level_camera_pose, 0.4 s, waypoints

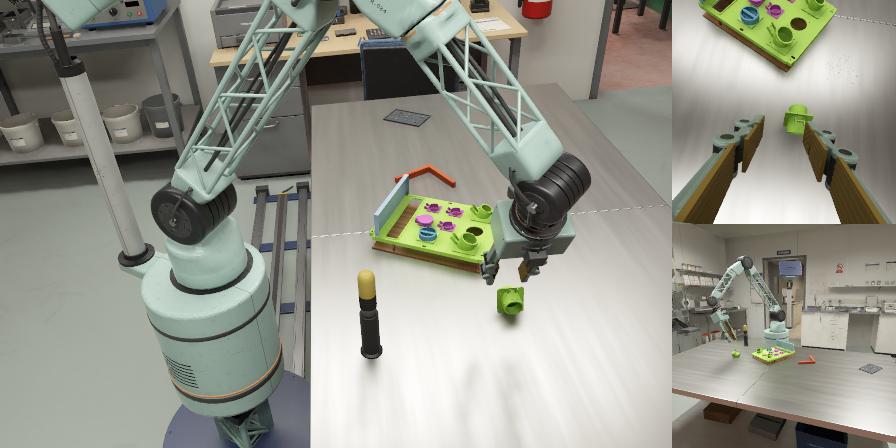R 282 793 928, -2 88 47, 100 0 3, 58. Base. Camera 1708, -5 57 82, 100 9 0
R570698482498588547600500503058 B500500500

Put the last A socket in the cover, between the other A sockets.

R578705477498574568600500503058
